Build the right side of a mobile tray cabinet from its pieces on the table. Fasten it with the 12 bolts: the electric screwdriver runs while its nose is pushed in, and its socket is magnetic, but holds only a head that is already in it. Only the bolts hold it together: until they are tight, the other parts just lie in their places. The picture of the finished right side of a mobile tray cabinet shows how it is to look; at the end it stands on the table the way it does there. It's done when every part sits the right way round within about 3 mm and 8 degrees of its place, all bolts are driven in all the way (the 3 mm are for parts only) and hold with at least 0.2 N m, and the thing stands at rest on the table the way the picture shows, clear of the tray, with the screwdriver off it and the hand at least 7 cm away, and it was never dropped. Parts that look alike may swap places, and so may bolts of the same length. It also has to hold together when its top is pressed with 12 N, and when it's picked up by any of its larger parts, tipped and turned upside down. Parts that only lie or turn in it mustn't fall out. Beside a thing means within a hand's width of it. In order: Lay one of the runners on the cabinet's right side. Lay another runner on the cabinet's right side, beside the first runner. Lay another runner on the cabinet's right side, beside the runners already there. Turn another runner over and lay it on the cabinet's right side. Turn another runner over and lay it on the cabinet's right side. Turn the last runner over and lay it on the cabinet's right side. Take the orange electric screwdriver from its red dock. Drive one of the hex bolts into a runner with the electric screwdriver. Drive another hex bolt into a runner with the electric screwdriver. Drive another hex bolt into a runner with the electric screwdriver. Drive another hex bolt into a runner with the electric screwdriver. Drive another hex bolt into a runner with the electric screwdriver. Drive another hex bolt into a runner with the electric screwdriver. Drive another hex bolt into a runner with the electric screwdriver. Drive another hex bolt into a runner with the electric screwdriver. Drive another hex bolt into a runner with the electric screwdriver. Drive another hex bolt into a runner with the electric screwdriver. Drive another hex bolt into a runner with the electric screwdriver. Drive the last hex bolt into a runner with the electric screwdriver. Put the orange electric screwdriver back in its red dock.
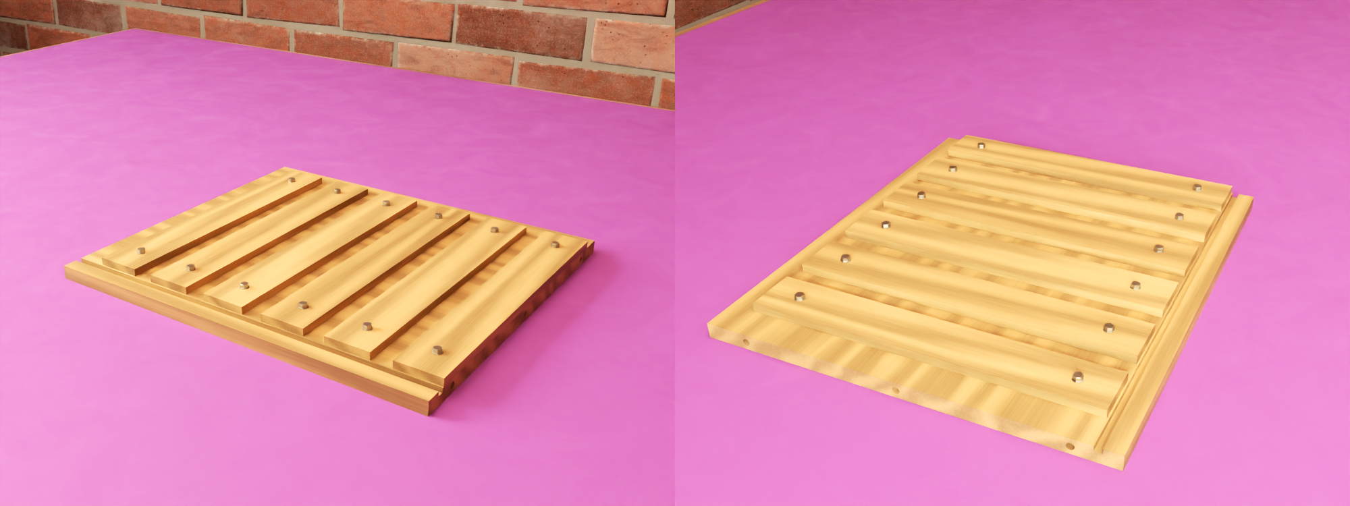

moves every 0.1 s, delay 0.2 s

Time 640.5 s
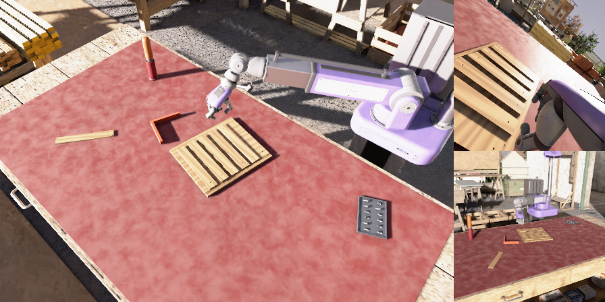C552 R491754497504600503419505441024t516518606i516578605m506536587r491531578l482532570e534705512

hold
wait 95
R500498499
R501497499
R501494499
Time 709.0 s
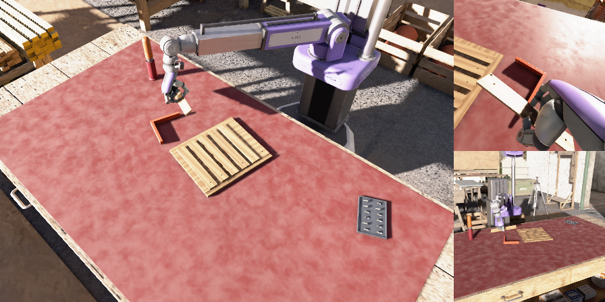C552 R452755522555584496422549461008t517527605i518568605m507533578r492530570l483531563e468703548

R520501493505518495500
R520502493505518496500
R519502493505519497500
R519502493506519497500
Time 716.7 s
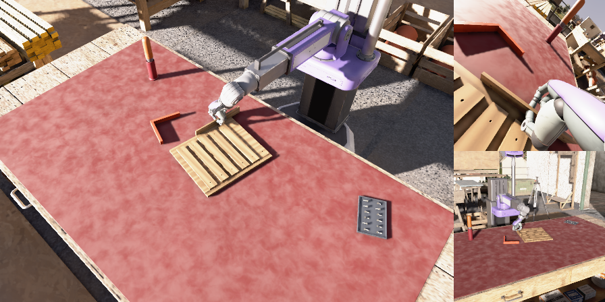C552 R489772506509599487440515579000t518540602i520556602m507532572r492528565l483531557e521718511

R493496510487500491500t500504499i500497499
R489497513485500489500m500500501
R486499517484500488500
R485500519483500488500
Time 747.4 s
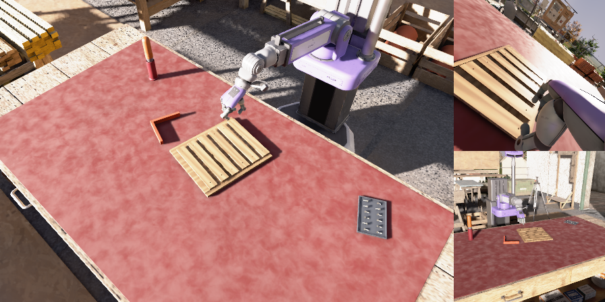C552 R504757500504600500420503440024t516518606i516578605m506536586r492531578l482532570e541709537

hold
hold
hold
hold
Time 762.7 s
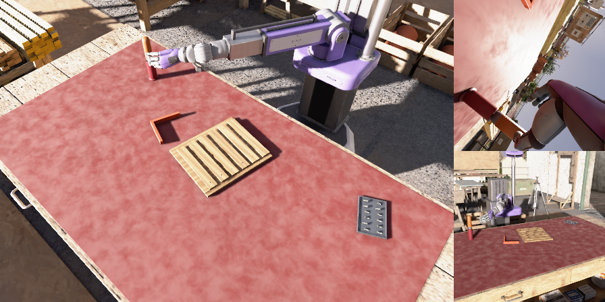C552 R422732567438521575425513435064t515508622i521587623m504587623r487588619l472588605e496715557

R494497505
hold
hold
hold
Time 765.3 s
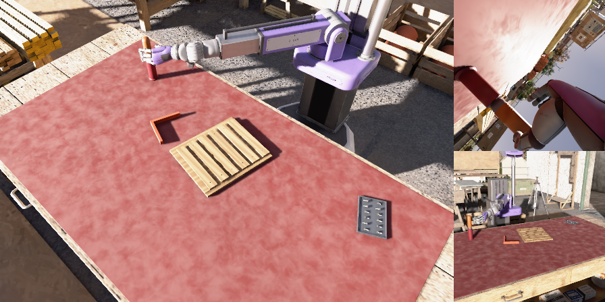C552 R412733578436511576426518435064t515508622i521587623m504587623r487588619l472588605e488719566

R478512534
R481509529
R485505523
R490501516
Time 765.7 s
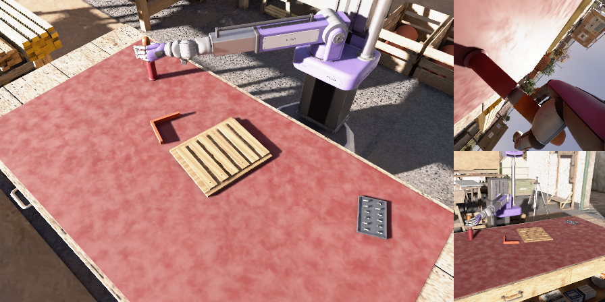C552 R404737590436511576426518435064t515508622i521587623m504587623r487588619l472588605e481722574

R494500509
R497499505
R499499503
hold
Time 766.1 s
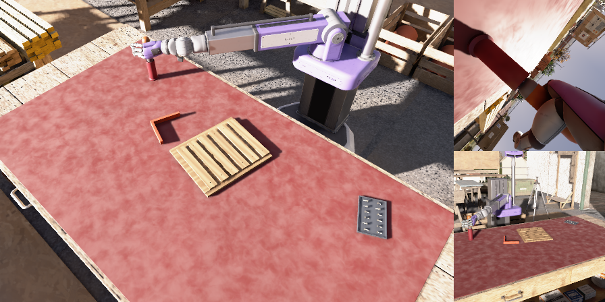C552 R400738595436511576426518435064t515508622i521587623m504587623r487588619l472588605e477723579

hold
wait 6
Rt500501500i500497500
Rt505512499i500479498m500490499r500496500
Rt511527496i500461485m501470490r501475496l501488502
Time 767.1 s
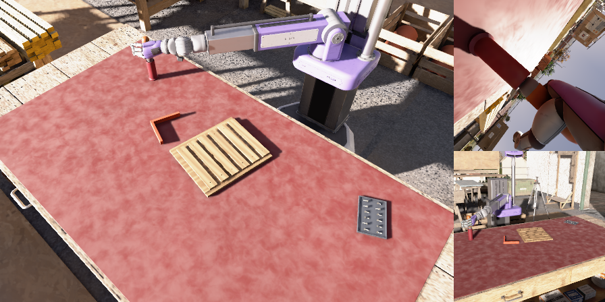C552 R400738596436511576426518435064t515508622i521587623m504587623r487588619l472588605e476723580

Rt516542489i499454464m501452470r502452478l504464497
Rt511538487i497468459m501457458r503451461l508448478
Rt506526487i498486471m501475464r503467461l508457460
Rt502518489r502487476l504478465
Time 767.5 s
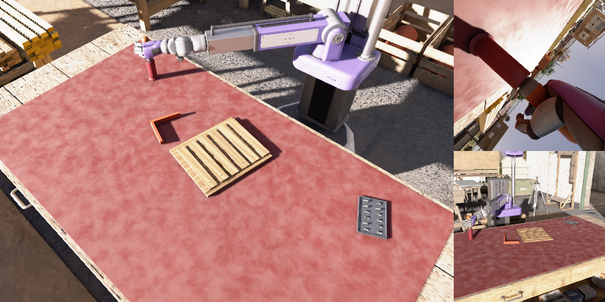C552 R400738596436511576426518435000t531545615i520537593m505538595r489540599l477551601e476723580

Rt500512493i500496491m500499496r501497490l501494482
Rt497513490i500497493m500499496r500499496l502498489
Rt499510494m500499495r500499495l502498490
Rt499508495i500497493r500499494l503498490
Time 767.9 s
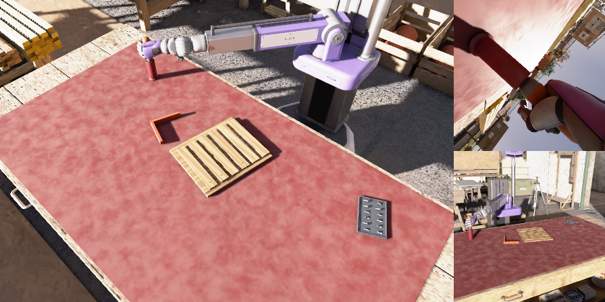C552 R400738596436511576426518435000t535557607i519536584m505530578r491528576l480530574e476723580

R500499500t499505497m500499495r500499493l503498489
Rt498507495i500498495m500499495r500499492l503498488
Ri500498494m500499495r500499491l503498487
R501497499t499508495i500497493r500499491l503499486
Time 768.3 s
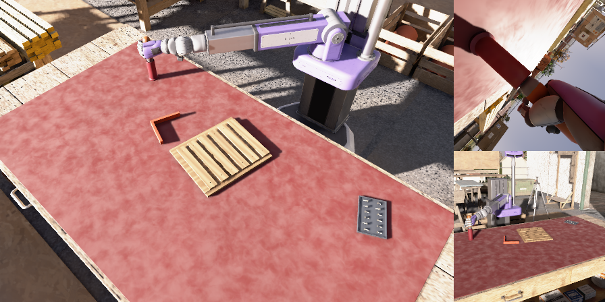C552 R400738596436511576426518435000t535561604i519534581m506529575r491527574l480530573e476723580

R500495499i500497492m500499495r500499490l503499485
R499491499t498508495i500497492r500499489l503499484
R500484499t498508495i500497491m500500495l503499483
R501475499t498508495i500497491r500499488l503500483
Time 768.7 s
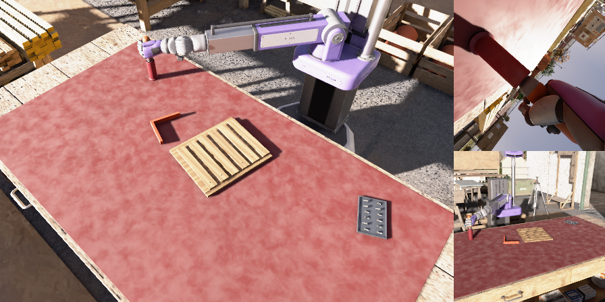C552 R399737596436510576426518435000t535564602i519534579m506528575r492526572l481529572e476722580

R502466500t498507496i500497490l503500482
R502460501i500497489
R502456502r500500488l503500482
R501456501t498506497i500496488r500500487l503500481
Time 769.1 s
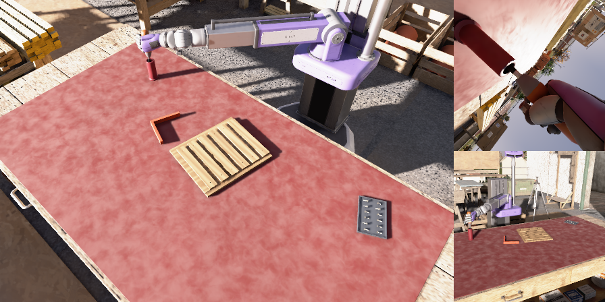C552 R400726596436510576426518435000t534566601i519534577m506528574r492526572l481529572e476713580

R501462500
R500469500i500496487
R500478500i500496487r500500486l503499480
R500485500i500496486
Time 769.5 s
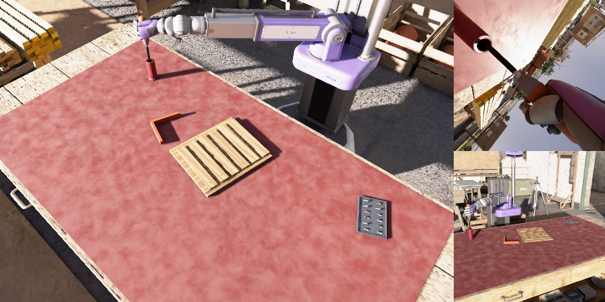C552 R400712596436511576426518435000t534566602i519533577m506528574r492526571l481529572e476703580

R501492500m500501496
Ri500496485r500501486l503499479
Rr500501485
Ri500496484
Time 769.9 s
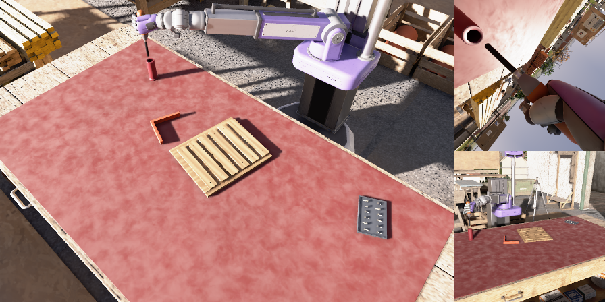C552 R399708596436510576426518435000t534566602i519532576m506529573r492525571l481528571e476697580

hold
Ri501496483l503499478
Rr500502484
hold
Ri500497482m500501497r499502484
Rt498505497
Rr499502483
Ri501497481r499503483
hold
hold
Ri500497480
Rm499501498
hold
Rr500503483l503499477
Ri501498479
Rm500501498
hold
hold
Ri501498478m501500498
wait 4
Rt497504497i500498477r499503483l502499478
hold
Rm500500498
Ri501499477
hold
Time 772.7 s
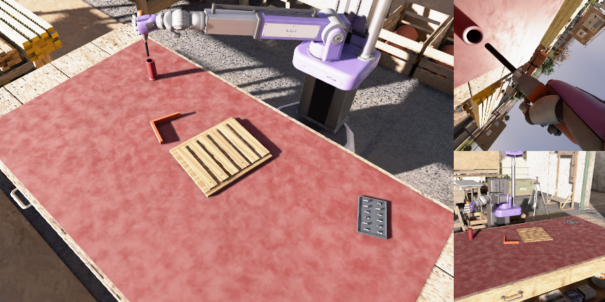C552 R399708596436510576426518435000t534565602i519532575m506529574r492525570l480527571e476698580

hold
hold
Rt498504498
hold
hold
hold
Rt498504498
hold
hold
Rm500499498
Rt498504498
hold
hold
Rr500503482
hold
Rm500500499
hold
hold
Rm500501498r499503482
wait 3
Rl502499477
B503503500
B510513500
B519525500
B526534500
Rt499505498 B527535500
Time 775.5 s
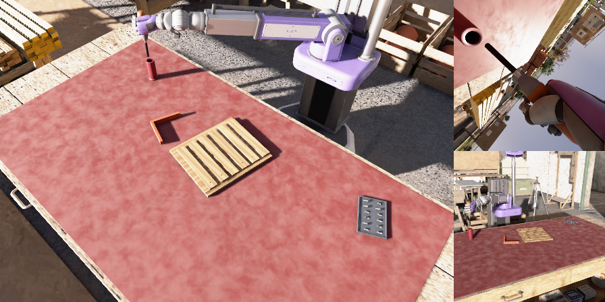C552 R400708592436510576426518435000t534565602i519532575m506529574r492525570l480527571e477697573

B522528500
B514517500
R500498503499500499500m500500499
Ri501499477
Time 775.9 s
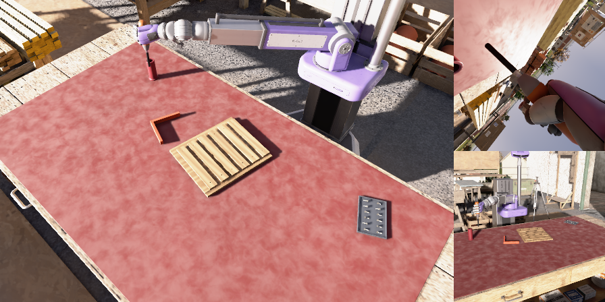C552 R404708575436510576426518435000t535565602i519532575m506529574r492525570l480527571e480698560

hold
R501499499
hold
Rt498505496
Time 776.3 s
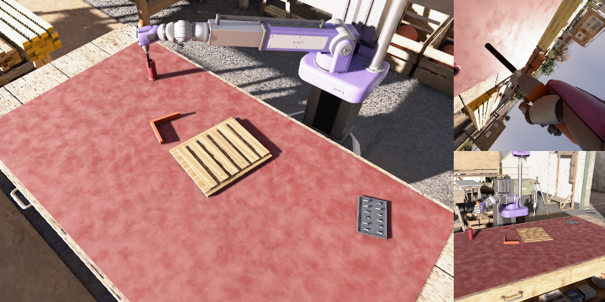C552 R404708574436511576426518435000t535565603i519532575m505529574r492525570l480527571e480697558

hold
hold
Rt499505497
hold
Rm500500498
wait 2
Rt499504498
hold
R501502500
R501509500r500503483
R501517500i500499477
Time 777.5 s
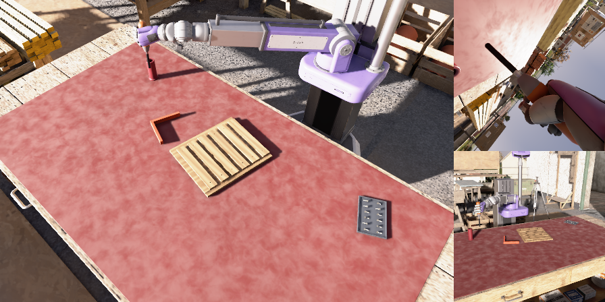C552 R404708574436511576426518435000t536565602i519531575m505529574r492525570l480527571e480697558

R501524500e500526500
R501529500e500533500
R501532500e500537500
R501531500l503499477e500536500
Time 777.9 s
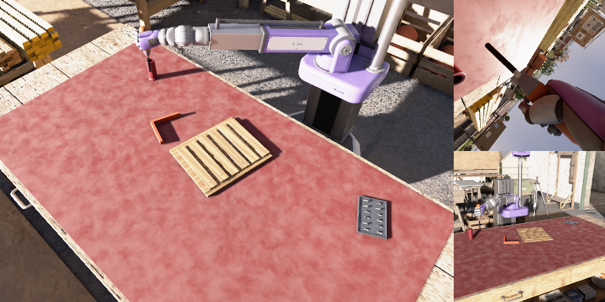C552 R404716574436510576426518435000t536565602i519531574m505529574r492525570l481527571e480706558

R501530500e500535500
R501526501r499503483e500532500
R501521501e500527500
R502513500e500520500
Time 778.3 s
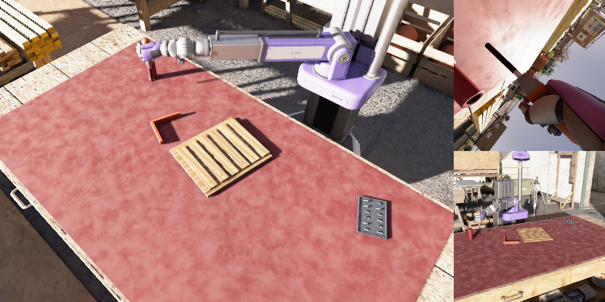C552 R404729574436510576426518435000t536565602i519531574m505529574r492525570l481527571e480719558

R502505500l502499477
hold
hold
hold
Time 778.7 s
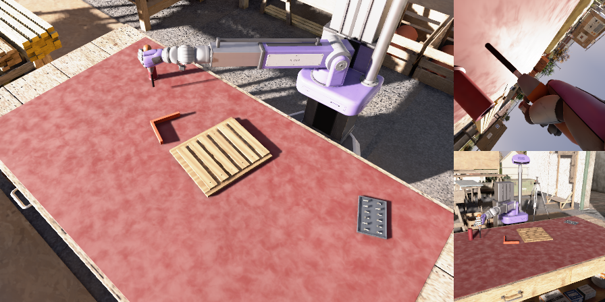C552 R404734574436510576426518435000t536565602i519531574m505529574r492525570l481527571e481723558

hold
Rl502500478
Rt498505498
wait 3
R501498499
R503496496498500499500
R506493492497500499500t498505496
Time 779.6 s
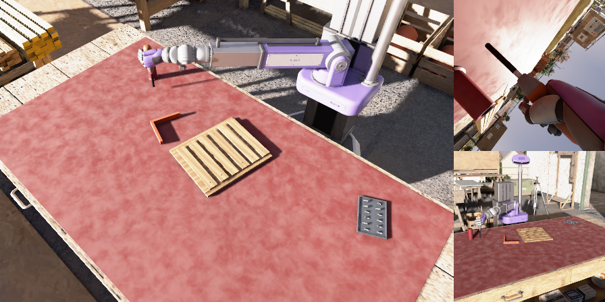C552 R404734574436511576426518435000t536565603i519531574m505529574r492525570l481527571e481723558

R511493484494500499500
R516494474490500498500
R523495463487500497500
R530497455485500496500
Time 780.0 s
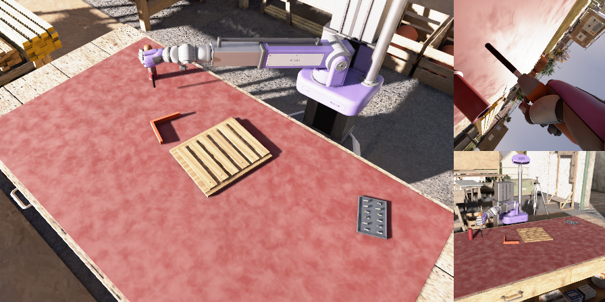C552 R407733570436515575426515434000t535566601i519531574m505529574r492525570l481527571e484720554

R533501453484500495500m500500499
R533503453484500494500
R533504453485500494500
R533505454486501494500t499504498
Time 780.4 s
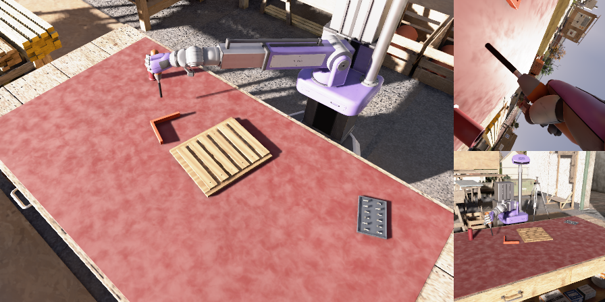C552 R417733555437530571427507432000t535566601i519531574m505529574r492525570l481527571e491716546

R533506454486501494500
R534507454486501494500
R537507455487501493500
R539507457488501493500
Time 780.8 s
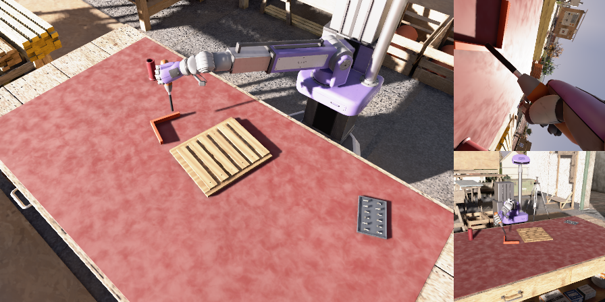C552 R430736536440547564427500432000t536566602i519531574m505529574r492525570l481527571e501714534

R538507459489501493500
R536507460489502492500t498504498
R536507461489502492500
R537507461489502492500
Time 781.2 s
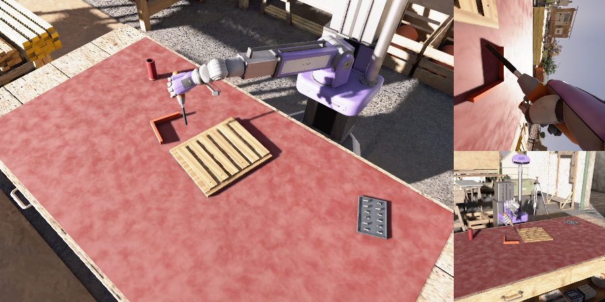C552 R446741517446563555426495433000t536565602i519531574m505529574r492525570l481527571e515712521

R540509461490502492500l502500479
R541509461491502492500m500500498
R541507460491502492500
R540505459491502492500
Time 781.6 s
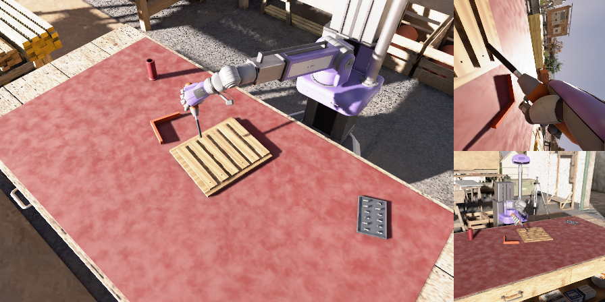C552 R460744503453574549424494436000t535565602i519531574m505529574r492525570l481527571e522712513

R539504459492502492500
R540505461493503492500
R542506463493503492500
R544507464493503492500
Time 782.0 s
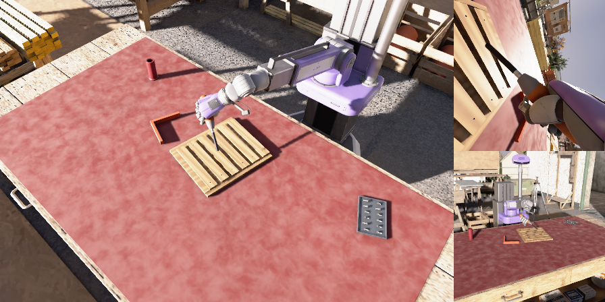C552 R478748485463584541421495439000t535565602i519531574m505529574r492525570l480527571e535711500

R544508464494503492500
R542508465494503492500t499504498
R542507465494502491500
R542505466495502491500
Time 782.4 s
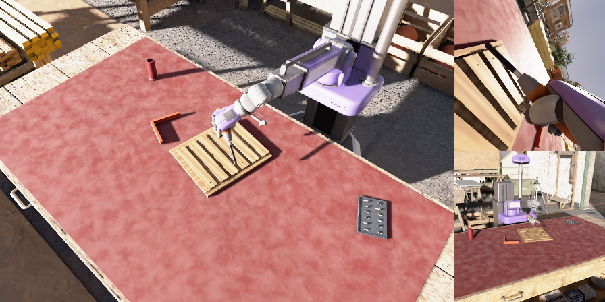C552 R493751472472589536419497442000t535565602i519531574m505529574r492525570l480527571e543711492

R544505468496503492500
R545506470496504492500
R546505473496503492500
R548504474496503492500
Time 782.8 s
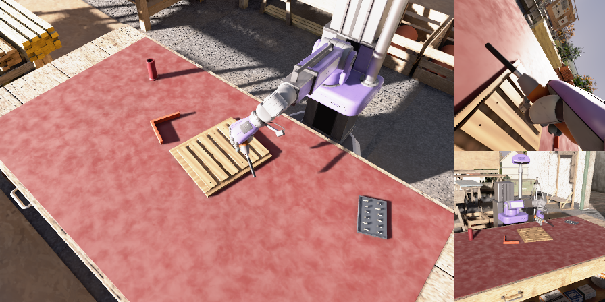C552 R511755458482593531417502445000t536565602i519531574m505529574r492525570l480527571e554711482

R548504474497503492500
R548504473498503492500
R549503473498503492500
R549502474498504492500
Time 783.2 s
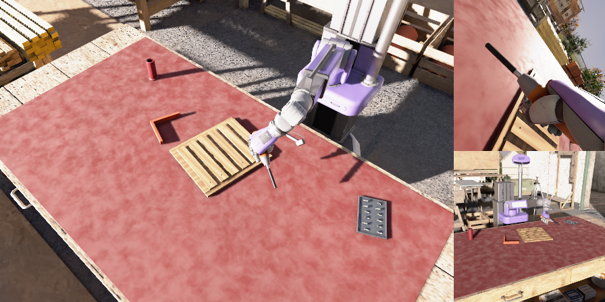C552 R532758446494596527415509449000t536565602i519531574m505529574r492525570l480527571e568712471

R549502475499504492500
R550502475499504492500t498504497
R552501474500503493500
R552500473500503493500
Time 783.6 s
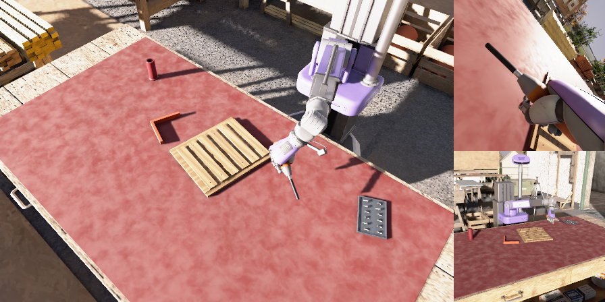C552 R552760436505596526413517453000t536565602i519531574m505529574r492525570l480527571e581711462

R552500474500504493500
R551499475500504493500
R552499477501504494500
R554500479502503494500
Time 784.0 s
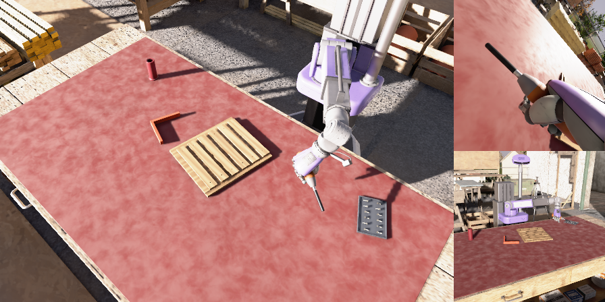C552 R571761427513596526413524457000t535565601i519531574m505529574r492525570l480527571e591710453

R554500481502503494500
R552499482502504494500t499504498
R546499483502504495500
R539500485502503496500
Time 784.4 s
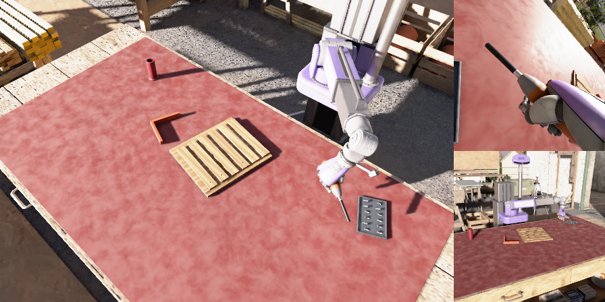C552 R593761418521594528413531462000t535565601i519531574m505529574r492525570l480527571e606710443

R526502491
R515502496
R506501499500500499500
Rl503500480
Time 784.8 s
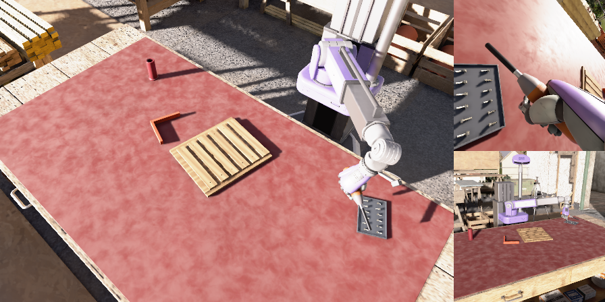C552 R609762412527592530413536466000t536565602i519531574m505529574r492525570l480527571e617710436

hold
hold
Rl502500480
Ri501499477
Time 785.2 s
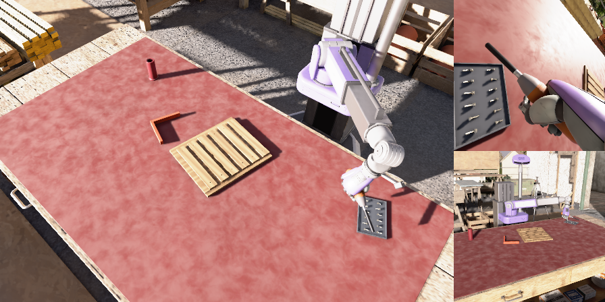C552 R610763412528591530414537467000t536565602i519531574m505529574r492525570l481527571e618711435

Rm501501499
hold
hold
Rr500503483
hold
Rm499500499
hold
R500498501500500501500
Rt498505497m500500498
Ri500499477
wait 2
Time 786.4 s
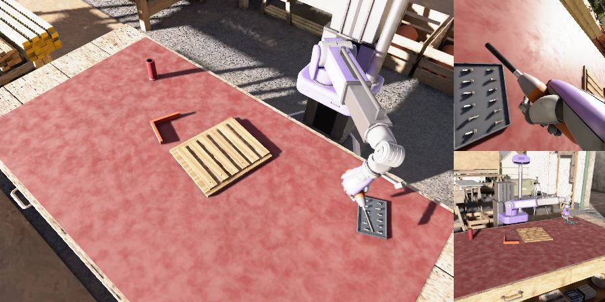C552 R610763412527591530413537467000t536565602i519531574m506529574r492525570l480527571e619711435

hold
hold
hold
Rm500499498
hold
hold
hold
hold
hold
Rm500500499r499503483
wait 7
Rl502500481
hold
Rm501501498
hold
hold
Rt499506497
hold
Ri501499477m500500499
hold
Rm499500499
hold
hold
hold
Rr500503484
Rt498505497
Rm500499498
hold
hold
hold
Rl502500480
R499495502
R498491502500498501500
R496487504501495503500
R495486505502492504500m501500498
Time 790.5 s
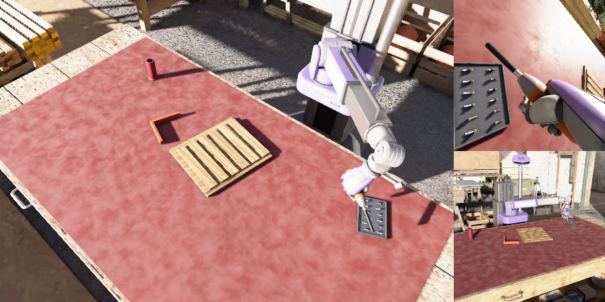C552 R610763412527591530413537467000t536565602i519531574m505529574r492525570l480527571e619710435

R494484506504488506500
R493483506505486508500
R493483505506484509500
R493483504506484509500i500499478
